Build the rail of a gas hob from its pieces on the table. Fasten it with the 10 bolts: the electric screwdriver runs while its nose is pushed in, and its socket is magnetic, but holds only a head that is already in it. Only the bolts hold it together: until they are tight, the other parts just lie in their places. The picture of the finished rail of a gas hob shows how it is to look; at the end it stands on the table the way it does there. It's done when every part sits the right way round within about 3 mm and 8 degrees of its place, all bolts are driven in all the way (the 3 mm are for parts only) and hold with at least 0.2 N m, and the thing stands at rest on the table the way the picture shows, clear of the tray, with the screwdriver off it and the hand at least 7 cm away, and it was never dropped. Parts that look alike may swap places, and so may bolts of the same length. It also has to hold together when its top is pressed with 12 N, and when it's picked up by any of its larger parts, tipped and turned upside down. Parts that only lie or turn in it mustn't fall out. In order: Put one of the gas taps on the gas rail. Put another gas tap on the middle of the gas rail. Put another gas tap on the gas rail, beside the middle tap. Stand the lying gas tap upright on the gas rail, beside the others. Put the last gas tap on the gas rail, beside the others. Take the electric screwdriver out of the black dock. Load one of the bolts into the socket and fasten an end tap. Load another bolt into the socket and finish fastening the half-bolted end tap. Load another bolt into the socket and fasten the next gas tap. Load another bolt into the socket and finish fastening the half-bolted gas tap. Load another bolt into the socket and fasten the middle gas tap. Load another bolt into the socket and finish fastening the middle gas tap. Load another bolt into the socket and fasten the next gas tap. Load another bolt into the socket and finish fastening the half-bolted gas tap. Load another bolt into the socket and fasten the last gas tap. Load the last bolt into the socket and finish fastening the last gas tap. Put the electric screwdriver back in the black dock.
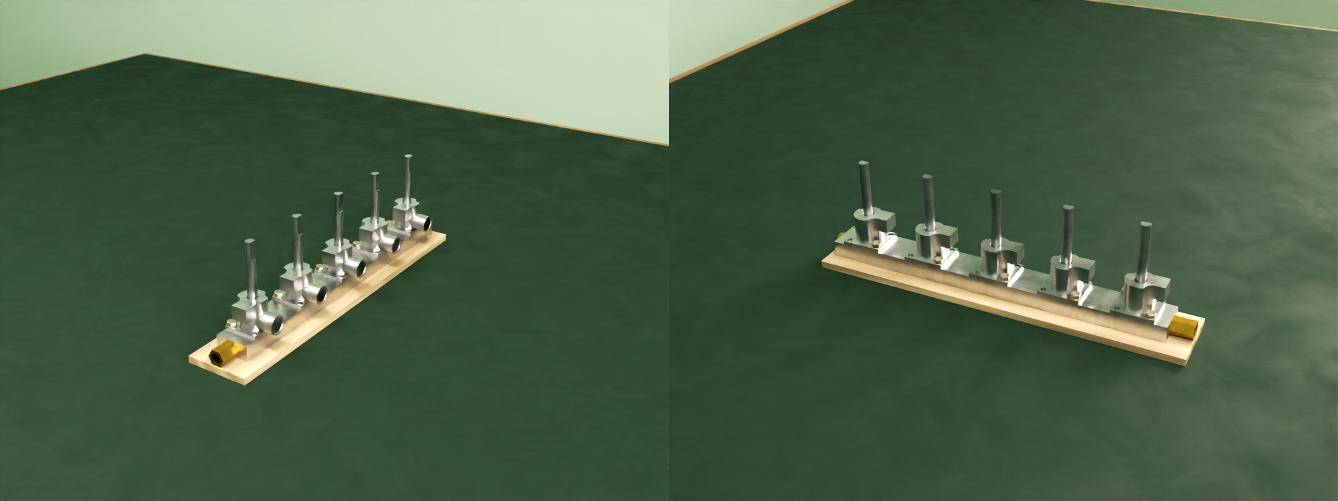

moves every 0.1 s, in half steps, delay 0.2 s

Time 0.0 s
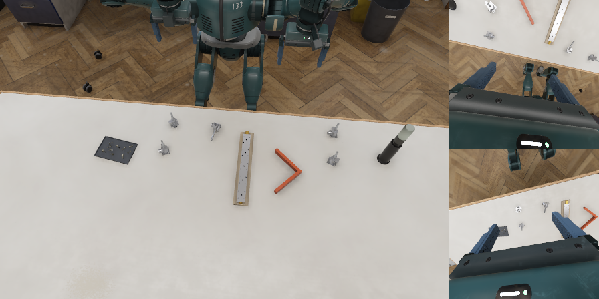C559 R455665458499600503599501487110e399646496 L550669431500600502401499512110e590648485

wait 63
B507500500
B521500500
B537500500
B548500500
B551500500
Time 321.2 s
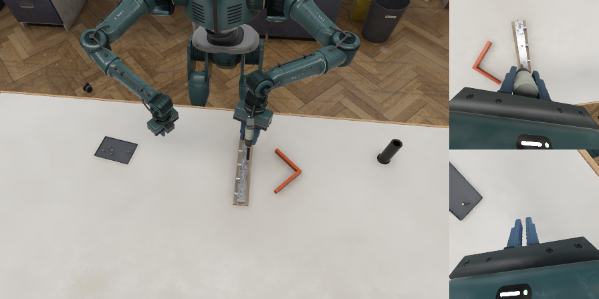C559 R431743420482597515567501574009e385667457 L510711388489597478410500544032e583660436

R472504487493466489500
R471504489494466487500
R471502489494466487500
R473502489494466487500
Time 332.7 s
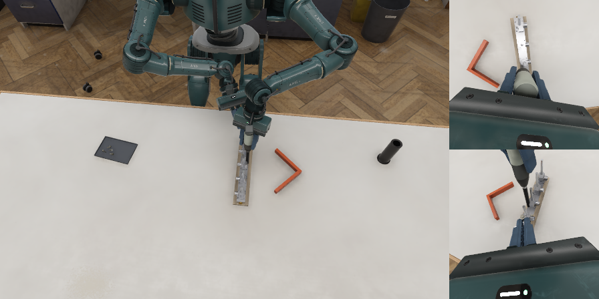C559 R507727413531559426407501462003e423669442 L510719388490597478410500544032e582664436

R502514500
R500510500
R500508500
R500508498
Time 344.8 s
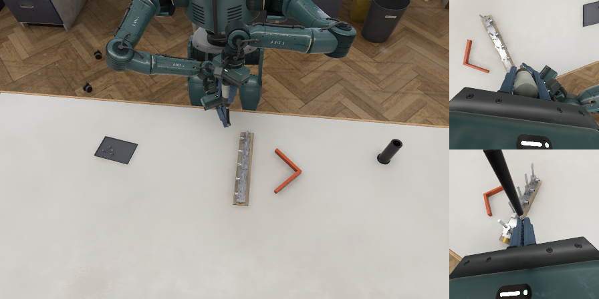C559 R493728415536555425409502458003e407668445 L492688414484597481425500566032e576649433

L500508502
L500508502
L500506500500496500500
L500502500500484500500
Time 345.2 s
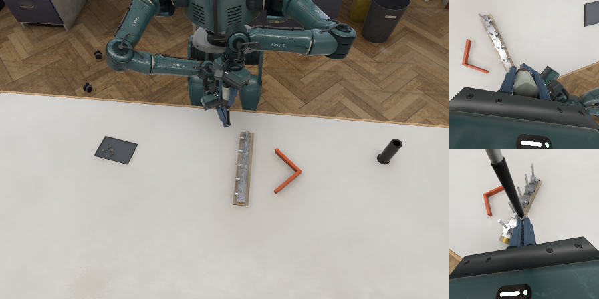C559 R493728415536555425409502458003e407668445 L492690414484597481425500566032e576650433

R500498500 L500500500500470500500
L502500498500464500500
R500498500498500498500 L504500498500462500500
L502500500500464500500
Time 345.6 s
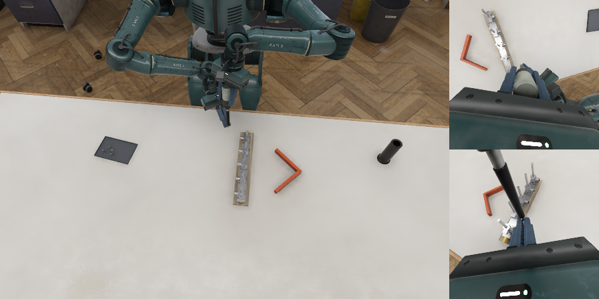C559 R493728415536556425409502458003e407668445 L492691413487597480417500556032e575650433

L502500500500464500500
L502500500500464502500
L502500500500464500500
L502500500500464500500
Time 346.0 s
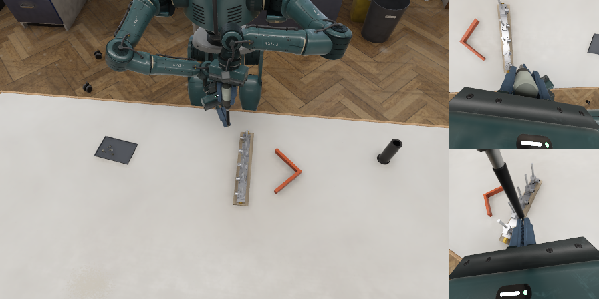C559 R493728415536555425409502458003e407669445 L493691413493597477405500531032e572649432

L502500500500464500500e488490497
L504500500500464500500
L502500500500464500500
L502500502500464500500
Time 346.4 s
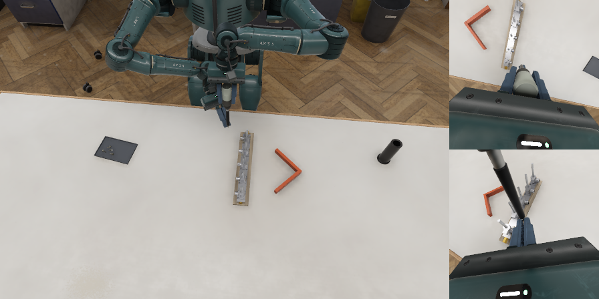C559 R493728415536555425409502458003e407669445 L493691412499597476400500504032e569648431

L502500502500464500500
L504502502500464500500
L504500502500468500500
L502500500500480500500
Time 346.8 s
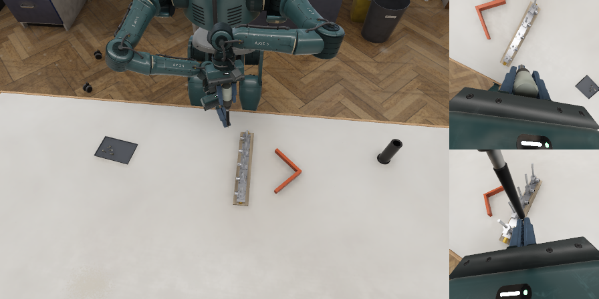C559 R493728415536555425409502458003e407669445 L493691412506597476403500476032e566647430

L500498500
hold
hold
hold
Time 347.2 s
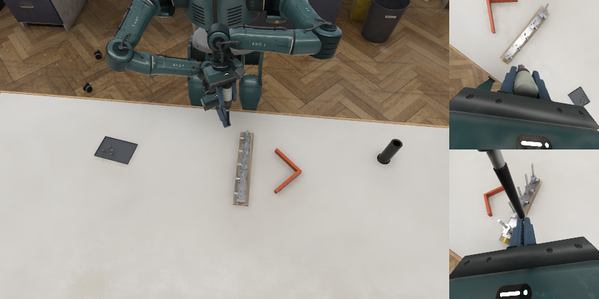C559 R493728415536555425409502458003e407669445 L494691412509597478408500461032e564647430

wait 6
L502500496
hold
R500498502 L504498500
L504498504
L503498506
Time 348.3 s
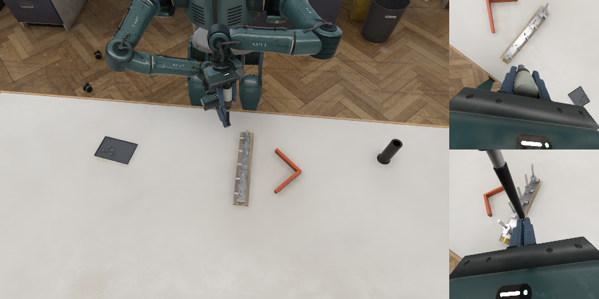C559 R493728415536555425409502458003e407669445 L494691411509597478408500461032e565647430

L498500504
L496500502
L496500500
L496500498
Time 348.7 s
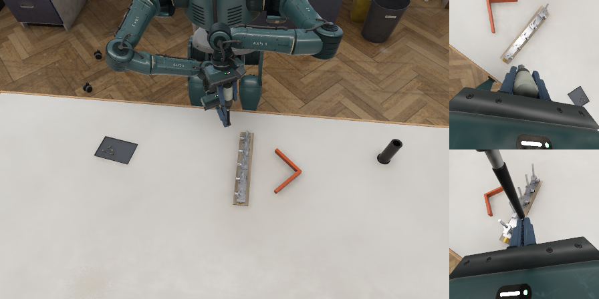C559 R493728415536555425409502458003e407669445 L494691412509597477408499461032e565647430

L498500496
L502500496
L502500498500510500500
L500500500498524500500e512496503
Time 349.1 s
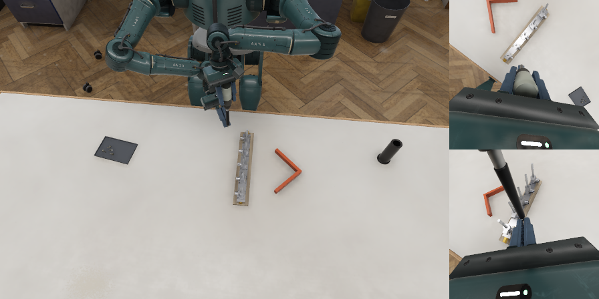C559 R493728415536555425409502458003e407669445 L493691412510597478408500461032e564647430

L500500502498534500500
L498502502500536500500
L498502500500536498500
L498500500500536498500
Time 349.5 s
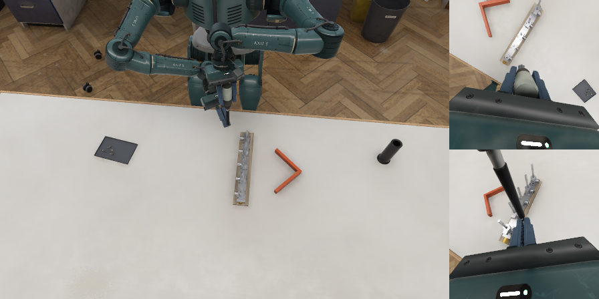C559 R493728415536555425409502458003e407668445 L493691412506597476403500476032e566646430

L498500500500536500500
L498500500500536500500
L498502500500536498500
L498502500500536498500
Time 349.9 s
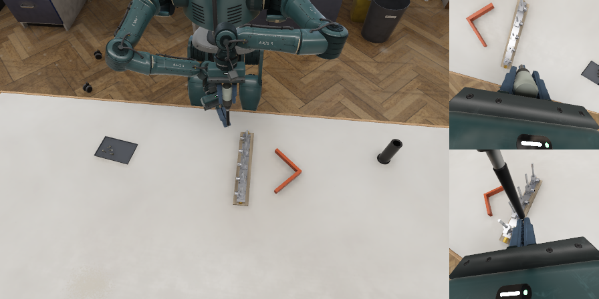C559 R493728415536555425409502458003e407669445 L493691412499597476400500504032e570648431

L498502500500536500500
L498502500500536500500
L498500502500538498500e513500505
L498498502500536498500
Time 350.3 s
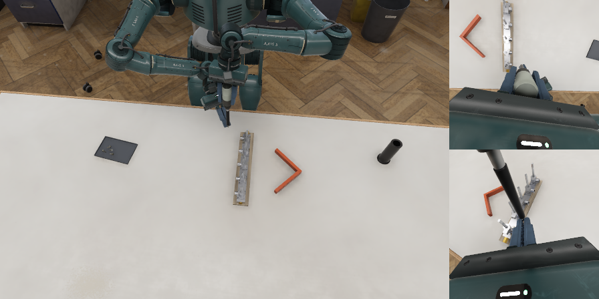C559 R493728415536555425409502458003e407669445 L493691413492597477405500531032e573650432

L498498502500536498500
L498498500500536500500
L500498500500526500500
L500496500
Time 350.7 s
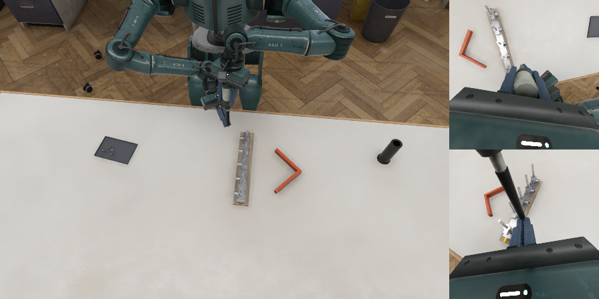C559 R493728415536555424409502458003e407669445 L492691414486597480417500556032e575650433

L500496500500502498500
hold
hold
hold
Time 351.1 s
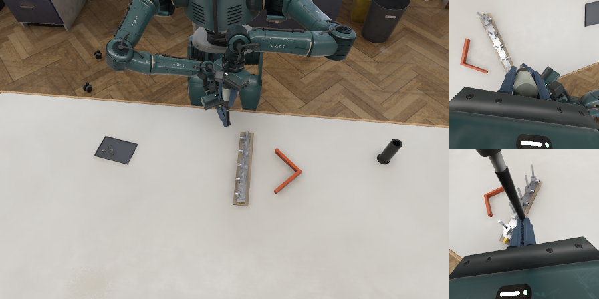C559 R493727415536555424409502458003e407669445 L492691414484597482424500565032e576651433

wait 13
R500502500502500500514
R500502500502500500507
hold
hold
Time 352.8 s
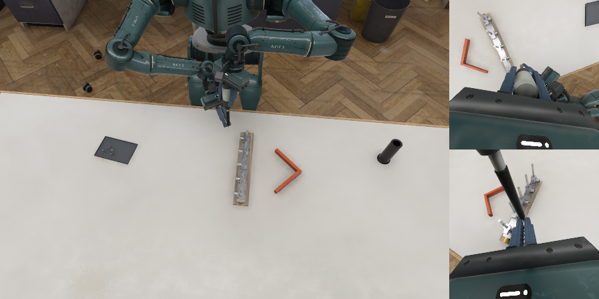C559 R493728415536555425409502458009e407669445 L492691413484597482424500565032e576651433

R498500502 L500498500
R487504514500504502500 L503488492500498500500
R472510523504508502500 L508482479500496500500
R455512515508518503500 L517492454500490500500
R446512500513528505500 L524508433500484500500
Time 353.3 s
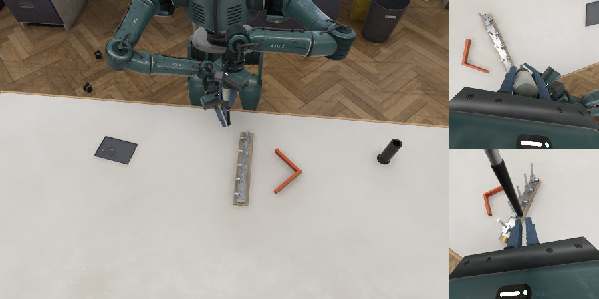C559 R492728416535556425409502459009e407669446 L493690413485597482424500565032e576651433

R443510494517532504500 L529518420500480500500
R441510493519534504500 L529518420498480500500e500506500
R439508493517534504500 L527520420498482500500
R439508495516532502500 L526522425498482500500
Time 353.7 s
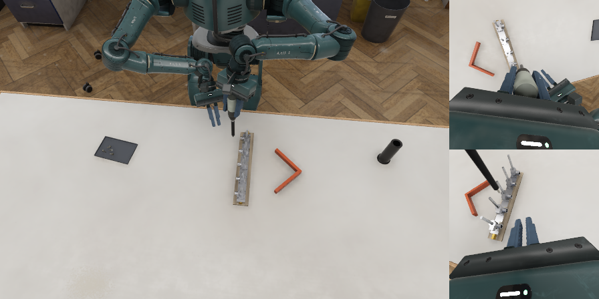C559 R481731418520563425403502476009e403670447 L497691399487597480417500556032e576652433

R439508495518532500500 L520536443500486500500
R439508495518532500500 L512548466500492500500
R441508495518534500500 L504554485
R443508496518534498500 L500550496e502518500
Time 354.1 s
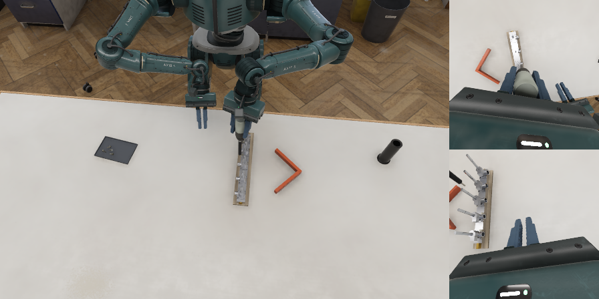C559 R468733417501573432400502501009e398670449 L503697384489597478411500545032e575654432

R441510499516532496500 L500542502
R441510497516532496500 L500530502
R443510496517532494500e474492515 L500516502
R445508498515532492500
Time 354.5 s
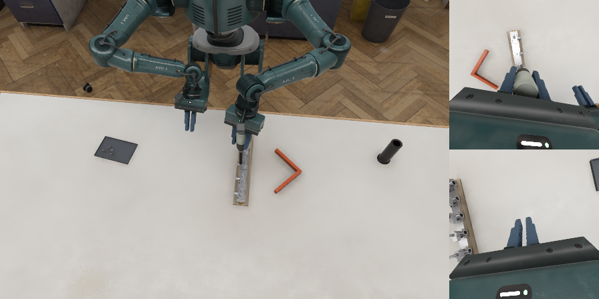C559 R455734416486581444404502527009e392670452 L503708382489597478410500544032e575659432

R443506498515532492500
R443508498515534492500
R445508498515532490500 L500498500
R445508496515532490500
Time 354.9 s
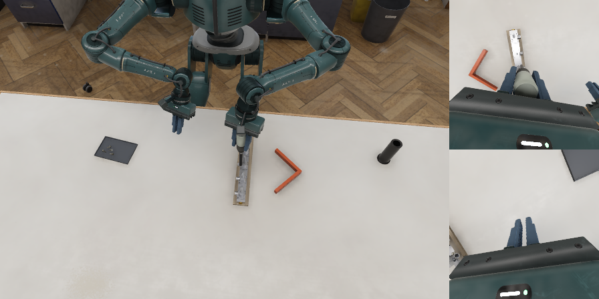C559 R442736415478589459413502550009e386669456 L503711382489597478410500544032e575660432

R447508496513532490500
R447508498513534488500
R447506498511532487500
R447506498511532487500
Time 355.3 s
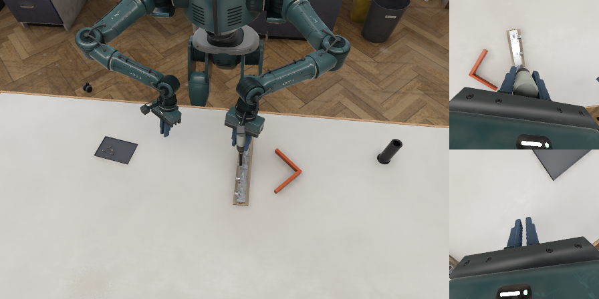C559 R430738414477594475429501570009e380669461 L503711382489597478410500544032e575660432

R447508496511532487500
R447508494508532485500
R449508496506532485500
R451508496506532485500
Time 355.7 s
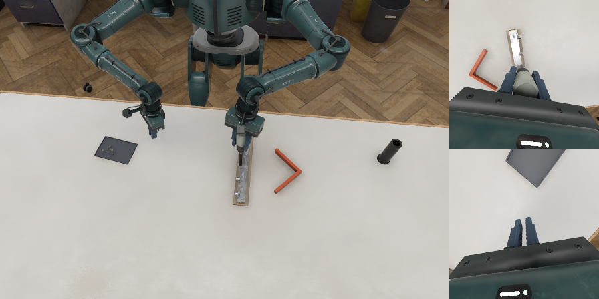C559 R419740414482598488448501586009e374670467 L503711382489597478410500544032e575660432

R449506496506534483500e483496524
R449506496504534483500
R451508496504532483500
R451508494502532482500
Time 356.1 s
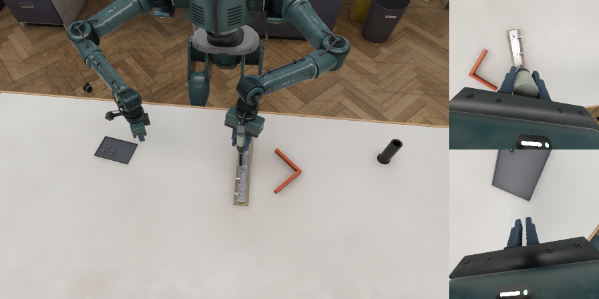C559 R408741413492600497472501596009e370670473 L503711382489597478410500544032e575660432

R449506492502532482500
R451504492500532484500
R451504492498532484500 L500498500
R451506492498532482500
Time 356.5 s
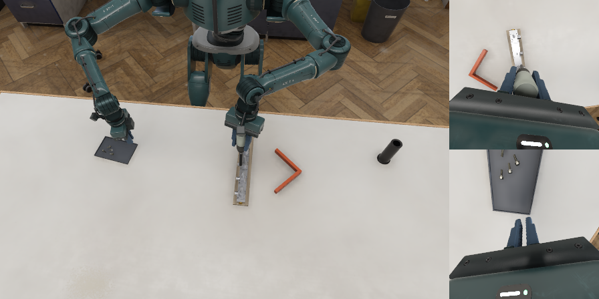C559 R396743411507600499499501600009e366671479 L503711382489597478410500544032e575660432

R451506492498532482500
R451504492496532484500
R449504492494532485500
R448506490494532485500
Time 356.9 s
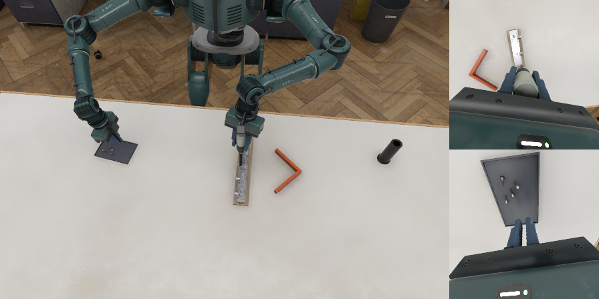C559 R386744409518598496521500598009e364672482 L503711382489597478410500544032e575660432

R450506488494532485500
R454508489492530487500
R471518493495520491500
R488528497497508494500
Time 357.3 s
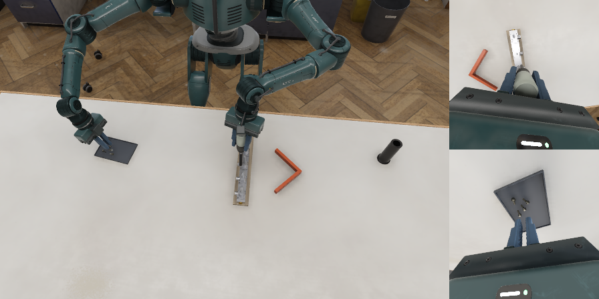C559 R374746407528595485547500588009e363674487 L503711382489597478410500544032e575660432

R498520498498502498500
hold
hold
hold
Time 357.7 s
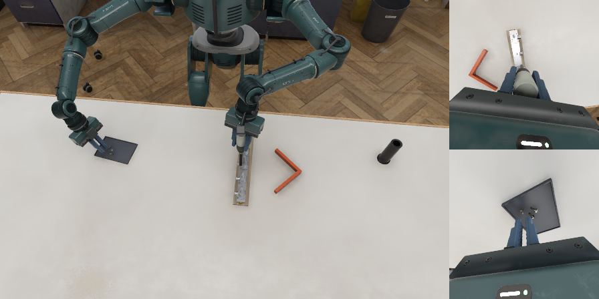C559 R371750406531593481553500585009e363676486 L503711382489597478410500544032e575660432

hold
hold
hold
hold
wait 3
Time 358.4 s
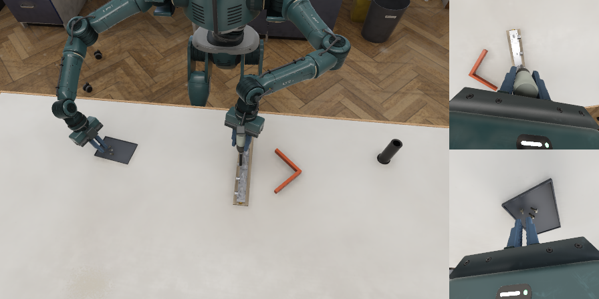C559 R371750406530593481553500585009e363676487 L503711382489597478410500544032e575660432

hold
hold
hold
hold
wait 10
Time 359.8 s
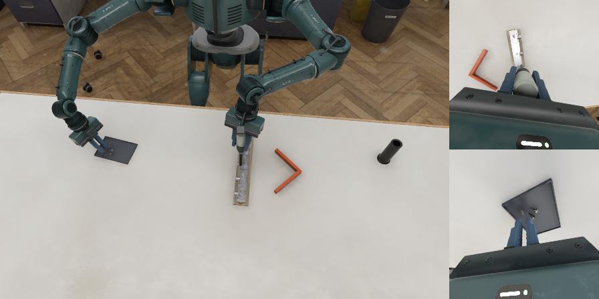C559 R371750406530593481553500585009e363676487 L503711382489597478410500544032e575660432

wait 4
R500506500 L500500500
R498518498500502500500e503500492 L500506500
R498524498 L500512500
R498520498500502500500 L502512500
R500516500 L502510502
L502510502
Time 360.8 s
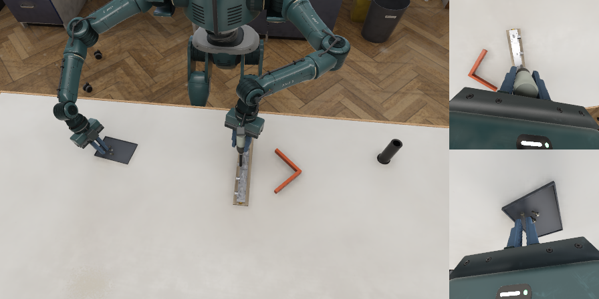C559 R371753406530593481554500584009e364677485 L503712382489597478410500544032e575661432

R500502500500500500491 L500508502
L500506500
L500504500
L502500500
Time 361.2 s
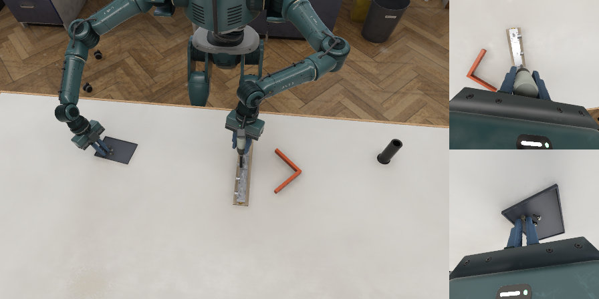C559 R371755406530593480554500584008e364678485 L504715382489597478410500544032e575662433

L502498502
hold
L500498504
L498498502
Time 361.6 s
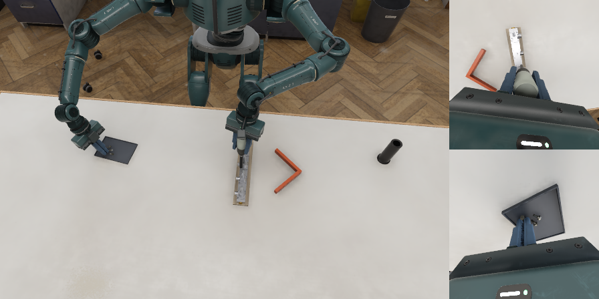C559 R371755406530593480554500584003e364678485 L504715382489597478410500544032e576662433

hold
L498498498
L498500498
L500502500
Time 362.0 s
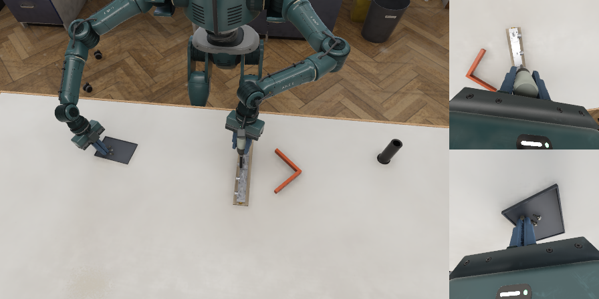C559 R371755406530593480554500584003e364678485 L504715382489597478410500544032e576662433

L502504502
hold
hold
hold
